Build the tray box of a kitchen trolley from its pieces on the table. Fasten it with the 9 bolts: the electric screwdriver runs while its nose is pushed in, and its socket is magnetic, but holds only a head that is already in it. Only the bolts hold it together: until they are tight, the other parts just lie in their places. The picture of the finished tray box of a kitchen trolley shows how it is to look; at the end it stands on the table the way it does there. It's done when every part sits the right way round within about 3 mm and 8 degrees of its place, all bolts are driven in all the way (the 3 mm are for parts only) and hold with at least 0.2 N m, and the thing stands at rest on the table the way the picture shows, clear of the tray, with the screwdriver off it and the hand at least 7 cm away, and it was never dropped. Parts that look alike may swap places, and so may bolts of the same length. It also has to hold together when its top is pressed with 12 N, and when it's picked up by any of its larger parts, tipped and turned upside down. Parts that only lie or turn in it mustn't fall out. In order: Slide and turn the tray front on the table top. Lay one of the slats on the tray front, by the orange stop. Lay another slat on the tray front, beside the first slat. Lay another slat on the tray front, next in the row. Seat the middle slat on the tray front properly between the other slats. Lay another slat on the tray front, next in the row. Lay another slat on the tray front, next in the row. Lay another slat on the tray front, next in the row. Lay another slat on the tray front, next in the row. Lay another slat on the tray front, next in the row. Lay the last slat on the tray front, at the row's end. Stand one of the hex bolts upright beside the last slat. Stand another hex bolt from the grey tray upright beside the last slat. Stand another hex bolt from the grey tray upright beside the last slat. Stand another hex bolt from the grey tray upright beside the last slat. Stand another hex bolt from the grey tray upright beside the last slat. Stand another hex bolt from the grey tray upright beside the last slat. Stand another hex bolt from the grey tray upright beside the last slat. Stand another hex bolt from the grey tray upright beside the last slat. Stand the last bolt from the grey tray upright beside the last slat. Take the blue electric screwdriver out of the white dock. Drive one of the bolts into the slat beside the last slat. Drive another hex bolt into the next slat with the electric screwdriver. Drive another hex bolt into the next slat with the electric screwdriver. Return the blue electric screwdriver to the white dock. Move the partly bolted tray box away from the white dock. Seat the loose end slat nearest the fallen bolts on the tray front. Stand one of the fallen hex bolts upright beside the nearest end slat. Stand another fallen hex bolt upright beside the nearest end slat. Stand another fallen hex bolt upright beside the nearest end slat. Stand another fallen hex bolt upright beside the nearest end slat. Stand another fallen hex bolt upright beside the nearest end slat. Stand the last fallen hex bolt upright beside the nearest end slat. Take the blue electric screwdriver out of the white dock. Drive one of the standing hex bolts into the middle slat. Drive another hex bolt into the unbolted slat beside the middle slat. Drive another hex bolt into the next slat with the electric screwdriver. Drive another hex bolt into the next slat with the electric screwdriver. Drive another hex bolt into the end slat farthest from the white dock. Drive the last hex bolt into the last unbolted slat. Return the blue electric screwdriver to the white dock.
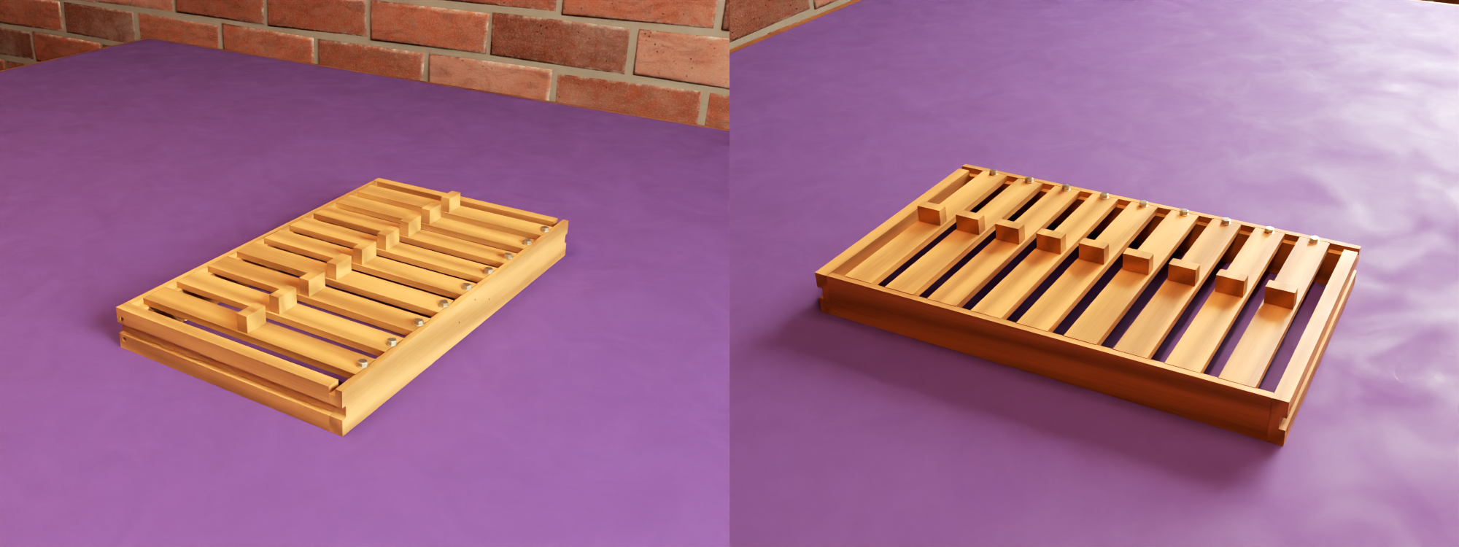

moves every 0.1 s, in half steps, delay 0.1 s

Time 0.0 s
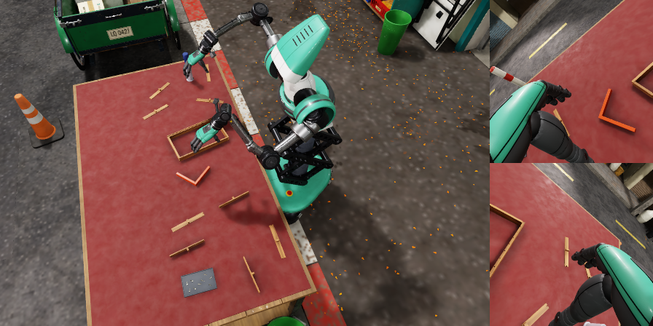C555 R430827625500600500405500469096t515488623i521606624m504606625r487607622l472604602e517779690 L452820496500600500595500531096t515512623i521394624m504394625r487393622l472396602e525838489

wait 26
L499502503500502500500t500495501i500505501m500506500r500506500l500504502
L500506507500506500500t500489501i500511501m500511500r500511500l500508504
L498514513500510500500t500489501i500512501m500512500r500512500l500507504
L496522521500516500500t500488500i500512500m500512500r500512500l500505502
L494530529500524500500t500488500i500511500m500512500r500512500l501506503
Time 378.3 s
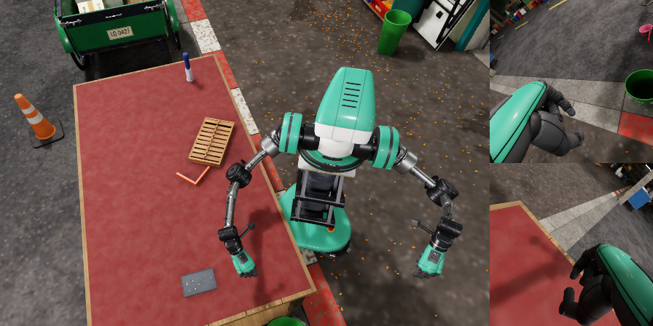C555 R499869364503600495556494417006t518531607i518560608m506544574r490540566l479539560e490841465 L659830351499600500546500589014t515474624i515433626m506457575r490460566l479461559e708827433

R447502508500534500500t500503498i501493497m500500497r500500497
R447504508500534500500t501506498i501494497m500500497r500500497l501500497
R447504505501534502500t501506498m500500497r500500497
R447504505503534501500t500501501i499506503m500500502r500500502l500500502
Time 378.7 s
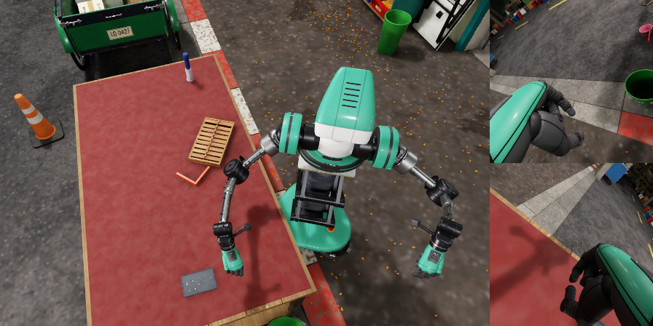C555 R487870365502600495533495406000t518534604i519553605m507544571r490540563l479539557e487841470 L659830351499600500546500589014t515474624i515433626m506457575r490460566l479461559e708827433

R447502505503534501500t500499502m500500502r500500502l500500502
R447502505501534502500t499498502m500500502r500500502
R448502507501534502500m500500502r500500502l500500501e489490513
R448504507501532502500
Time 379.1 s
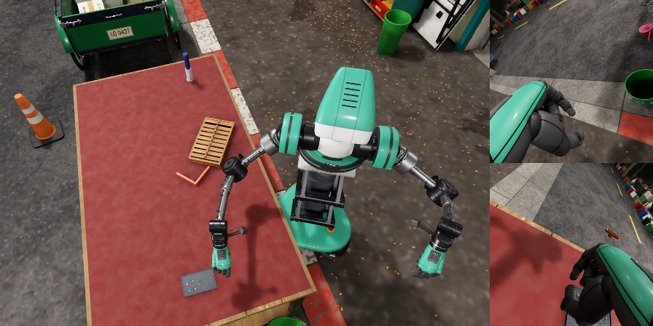C555 R476871366500600496508496400002t518534606i518559608m507544572r490540565l479539558e485840473 L659830351499600500546500589014t515474624i515433626m506457575r490460566l479461559e708827433

R448502507500532500500
R447504505502534499500
R446506506503534501500
R447504505501534502500
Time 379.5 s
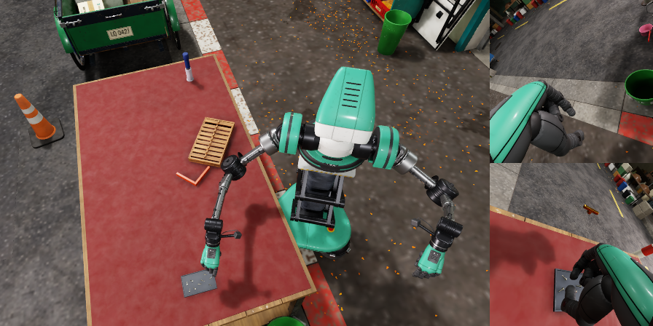C555 R464872367500600498482498402003t517534606i518560608m507543574r490540566l479539559e483838474 L659830351499600500546500589014t515474624i515433626m506457575r490460566l479461559e708827433

R447502505500534500500
R448502507502534499500
R448504507503534501500
R448504507501534502500
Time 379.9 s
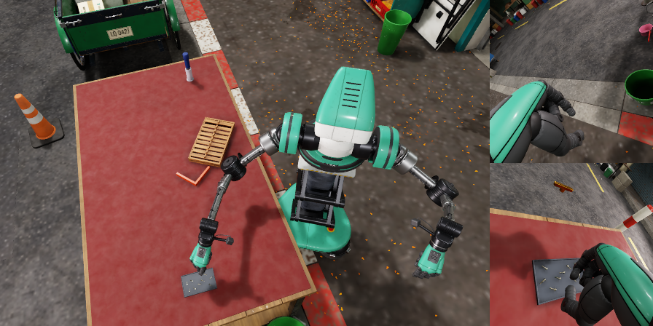C555 R453872369500600499458499409003t517534606i518560608m507543574r490540566l479539559e484837473 L659830351499600500546500589014t515474624i515433626m506457575r490460566l479461559e708827433

R450502506500532500500
R455502505502528499500
R464500505503524501500
R474500503501518502500
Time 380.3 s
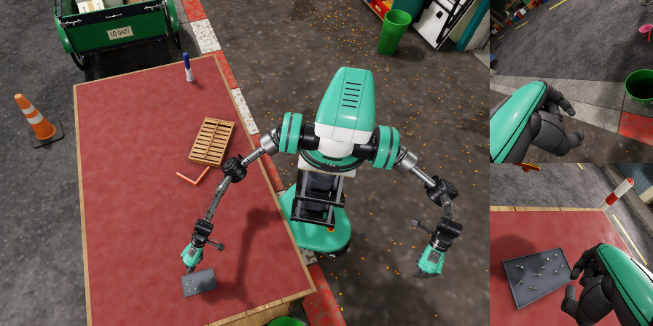C555 R442873370501600500439500421003t517534606i518560608m507543574r490540566l479539559e484836469 L659830351499600500546500589014t515474624i515433626m506457575r490460566l479461559e708827433

R485500502498510501500
R492500502500504500500
hold
hold
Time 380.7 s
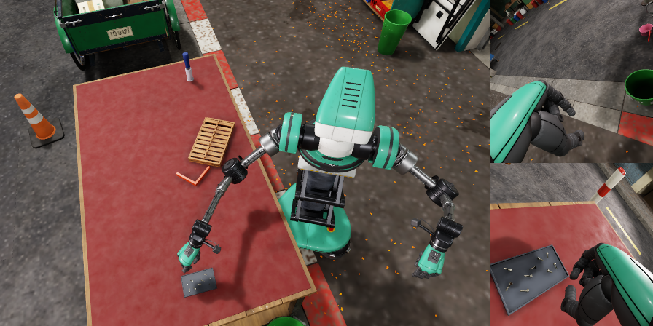C555 R439873370501600500433500425003t517534606i518560608m507543574r490540566l479539559e485835468 L659830351499600500546500589014t515474624i515433626m506457575r490460566l479461559e708827433

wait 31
R508504493498496501500
R521512481498490501500
R536522466499484503500
R547530454498478504500
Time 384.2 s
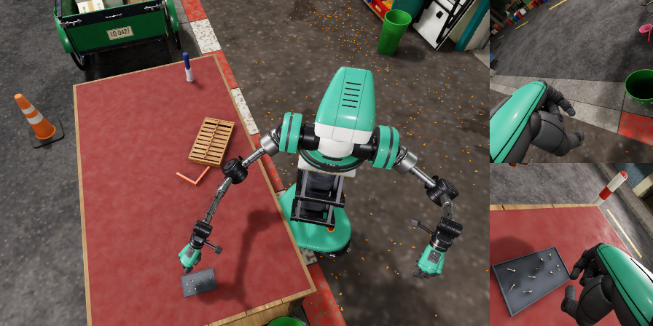C555 R441875368500600499436499423003t517534606i518560608m507543574r490540566l479539559e486836467 L659830351499600500546500589014t515474624i515433626m506457575r490460566l479461559e708827433

R548530451497476502500
R541524460497480502500
R526514473497486502500
R512506489
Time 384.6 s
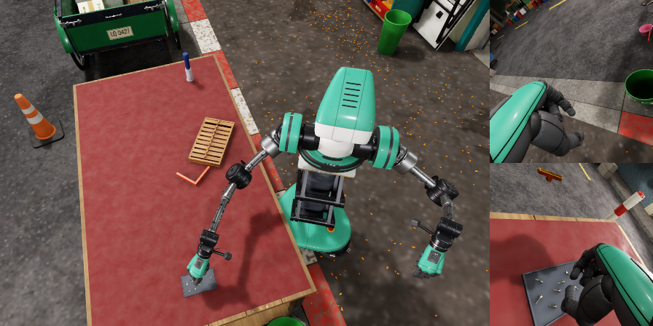C555 R451881359498600498449497414003t517534606i518560608m507543574r490540566l479539559e490838461 L659830351499600500546500589014t515474624i515433626m506457575r490460566l479461559e708827433

hold
hold
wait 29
R500502500
R505508497500502500500
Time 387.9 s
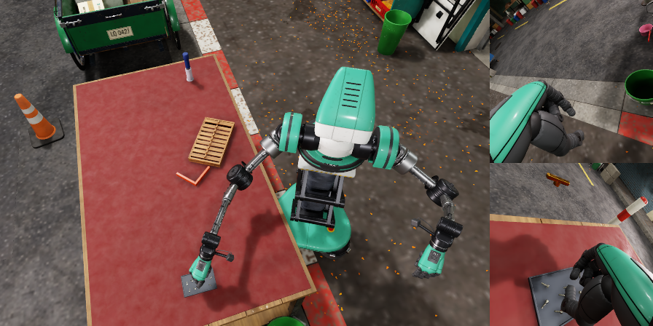C555 R452881357498600497451496413003t517534606i518560608m507543574r490540566l479539559e491838461 L659830351499600500546500589014t515474624i515433626m506457575r490460566l479461559e708827433

R510518494500504500500
R519534489500506500500
R524548486500506500500
R520546491500504500500
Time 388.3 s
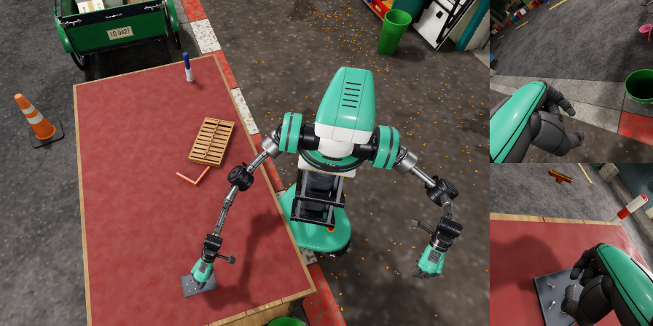C555 R454886356498600497449496414003t517534606i518560608m507543574r490540566l479539559e493840459 L659830351499600500546500589014t515474624i515433626m506457575r490460566l479461559e708827433

R511534496500502500500
R503520498500502500500
R502512499
hold
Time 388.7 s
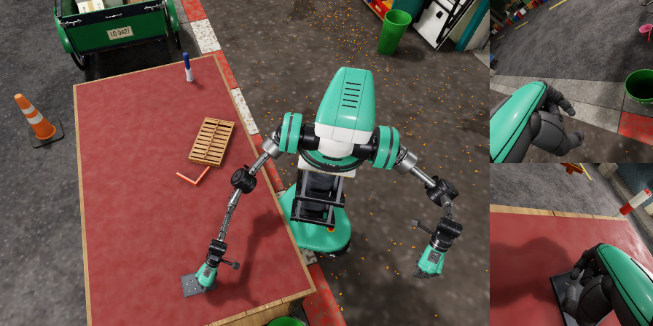C555 R457894354498600497447497415003t517534606i518560608m507543574r490540566l479539559e496842458 L659830351499600500546500589014t515474624i515433626m506457575r490460566l479461559e708827433

hold
hold
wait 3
R500502500
R500504500
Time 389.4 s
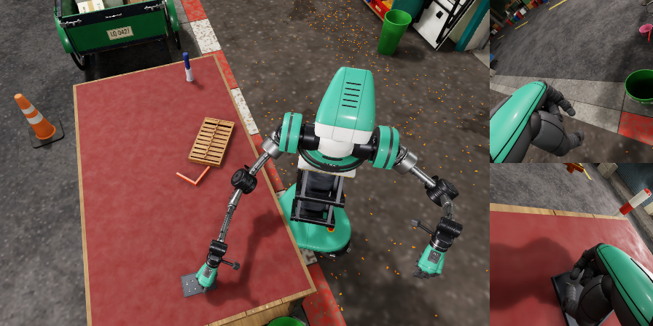C555 R457894354498600497447496415003t517534606i518560608m507543574r490540566l479539559e496842458 L659830351499600500546500589014t515474624i515433626m506457575r490460566l479461559e708827433

R500504500
hold
R500502500
hold
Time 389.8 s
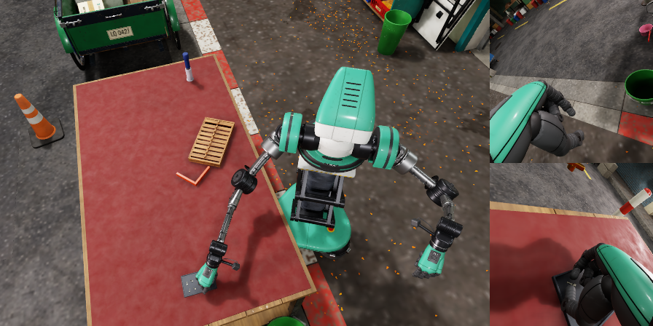C555 R457895354498600497447496415003t517534606i518560608m507543574r490540566l479539559e496842457 L659830351499600500546500589014t515474624i515433626m506457575r490460566l479461559e708827433

R500502500
R500500500
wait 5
Rt500503500i500497500
Rt500505500i500495500
hold
Ri501495500
Ri501495499
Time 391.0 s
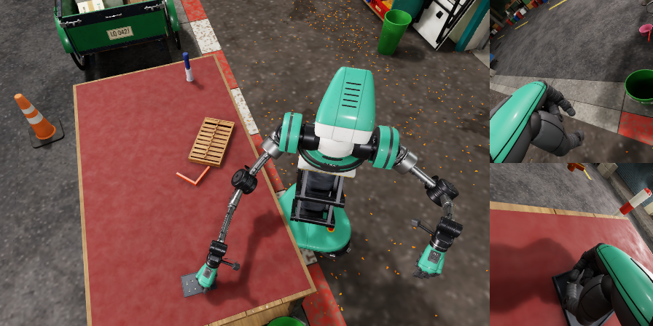C555 R457895354498600497447496415000t517538606i519556608m507543574r490540566l479539559e496842457 L659830351499600500546500589014t515474624i515433626m506457575r490460566l479461559e708827433

Rt500501500
Rt500503500
R501502502t500500499
Ri500499499m500500499r500500498l500500499
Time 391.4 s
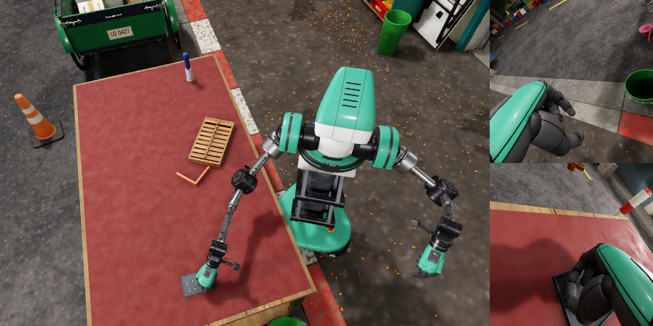C555 R457895354498600497447496415000t517539606i519552608m507543574r490540566l479539559e496842457 L659830351499600500546500589014t515474624i515433626m506457575r490460566l479461559e708827433

Rm500500498
R500502500t500501500l500500498
Rm500500498r500500499
R500502500
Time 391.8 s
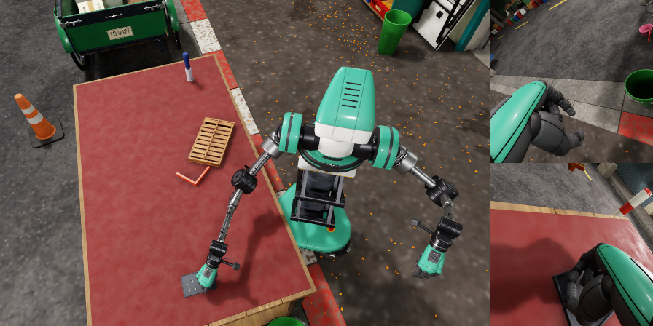C555 R457895354498600497447496415000t517539606i519552607m507544572r490540564l479539558e496842458 L659830351499600500546500589014t515474624i515433626m506457575r490460566l479461559e708827433

Ri500499500
hold
hold
R498504501
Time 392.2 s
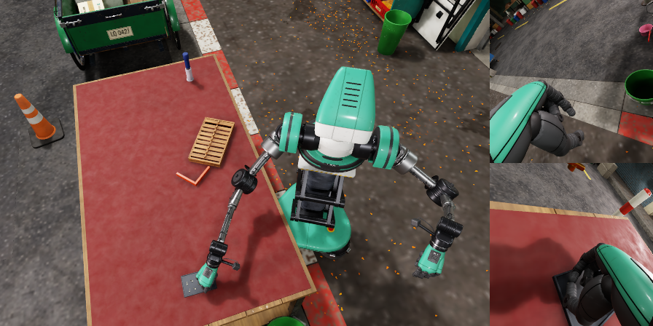C555 R457895354498600497447496415000t517539606i519552608m507544571r490540564l479539557e496842458 L659830352499600500546500589014t515474624i515433626m506457575r490460566l479461559e708827433

hold
hold
hold
hold
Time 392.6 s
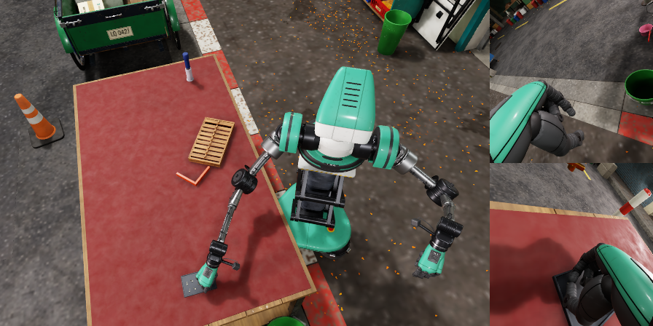C555 R457895354498600497447496415000t517539606i519552608m507543571r490540564l479539557e496842458 L659830352499600500546500589014t515474624i515433626m506457575r490460566l479461559e708827433

Re521518492
R500502500
R503500501
R502498499
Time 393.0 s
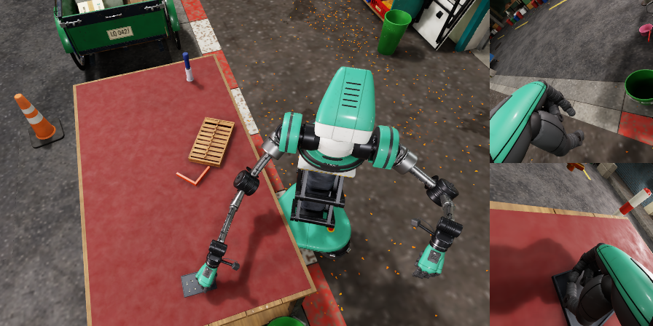C555 R457896354498600497447496415000t517539606i519552608m507543571r490540564l479539557e499845457 L659830351499600500546500589014t515474624i515433626m506457575r490460566l479461559e708827433

R500494500
R500490500
R500486500
R500480500
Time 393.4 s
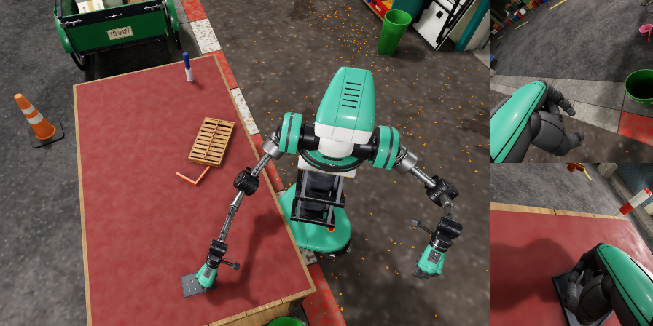C555 R457895354498600497447496415000t517539606i519552608m507543571r490540564l479539557e498844457 L659830351499600500546500589014t515474624i515433626m506457575r490460566l479461559e708827433

R498472501
R500458500
R500442500
R500432500
